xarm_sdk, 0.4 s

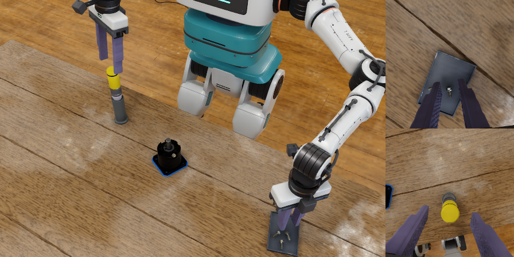R 424 -188 240, 11 -4 -99, -37 -93 0, 70. L 536 431 46, -1 0 -100, -73 68 0, 28. Base. Camera 1085 457 945, -58 -33 -74, -49 87 0
right.set_servo_cartesian([423.5, -188.2, 240.4, -179.8, -6.9, -21.8])
right.set_gripper_position(468)
left.set_servo_cartesian([535.7, 430.6, 45.7, 179.8, -0.3, -132.8])
left.set_gripper_position(186)
base.move(0.0, 0.0, 0.0)

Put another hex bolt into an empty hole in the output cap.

right.set_servo_cartesian([423.6, -188.4, 240.6, -179.8, -6.8, -21.8])
left.set_servo_cartesian([531.9, 429.3, 35.3, 179.8, -0.3, -132.8])
left.set_gripper_position(106)
